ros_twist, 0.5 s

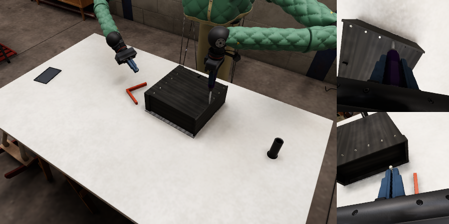R 660 -133 925, 23 83 -50, 96 -27 0, 2. L 651 304 1036, 0 0 -100, 100 6 0, 27. Base. Camera 1524 628 1758, -59 -38 -71, -54 84 0

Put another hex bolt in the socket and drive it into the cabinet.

right_twist: {linear: {x: 0.000, y: 0.000, z: 0.000}, angular: {x: 0.00, y: 0.00, z: 0.00}}
right_gripper: {position: 0.000}
left_twist: {linear: {x: 0.000, y: 0.000, z: 0.000}, angular: {x: 0.00, y: 0.00, z: 0.00}}
left_gripper: {position: 0.018}
cmd_vel: {linear: {x: 0.000, y: 0.000}, angular: {z: 0.000}}
